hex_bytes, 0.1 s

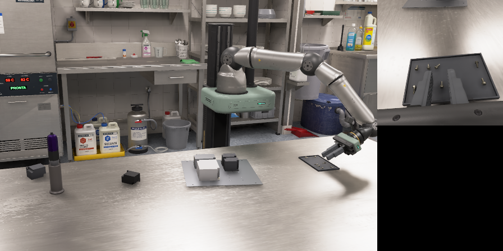R 570 557 1462, -85 47 -23, -26 0 97, 22. Base. Camera 595, 0 29 96, 100 -2 0

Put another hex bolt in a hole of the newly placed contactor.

7F1800808800800800DAF800800800
